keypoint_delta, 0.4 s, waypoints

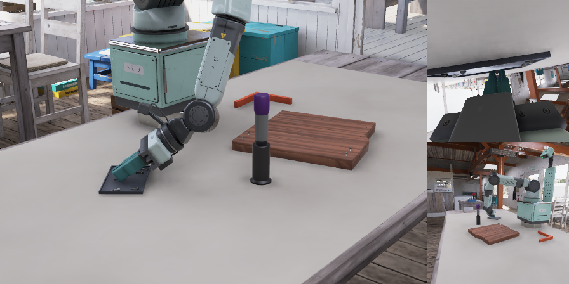R -217 559 1331, -83 56 -8, 9 0 -100, 6. Camera 583, -1 34 94, 100 1 0

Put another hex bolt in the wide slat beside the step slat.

R502476500499499495498499507
